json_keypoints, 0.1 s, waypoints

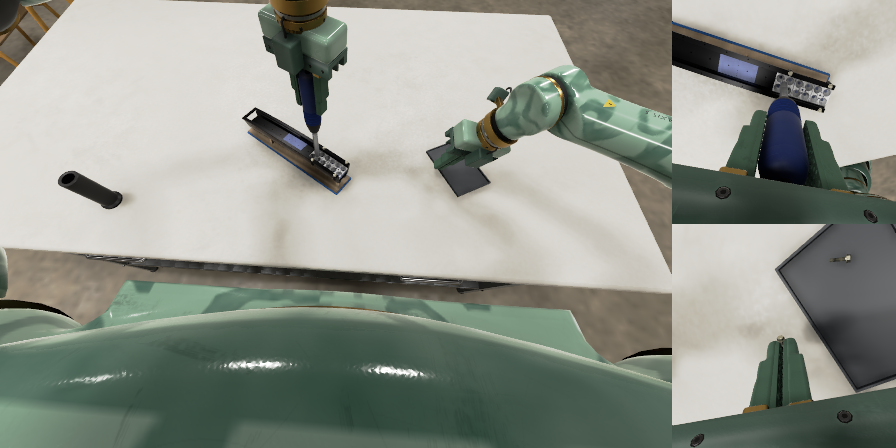R 503 -223 49, 15 30 -94, 7 -95 -29, 2. L 501 69 203, 0 0 -100, -50 -87 0, 32. Base. Camera 163 3 489, 36 2 -93, 7 -100 0
{"right": {"points": [484.6, -259.0, 161.7, 501.8, -212.3, 52.0, 503.4, -232.9, 45.6]}, "left": {"points": [500.5, 68.4, 322.9, 487.8, 46.0, 202.8, 514.1, 91.3, 203.0]}, "base": [0.0, 0.0, 0.000]}

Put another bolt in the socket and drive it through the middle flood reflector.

{"right": {"points": [471.8, -246.1, 159.4, 498.8, -171.5, 68.8, 506.6, -187.7, 60.1]}, "left": {"points": [501.5, 68.7, 320.1, 495.9, 60.1, 200.1, 506.4, 77.7, 200.1]}, "base": [0.0, -0.6, 0.000]}
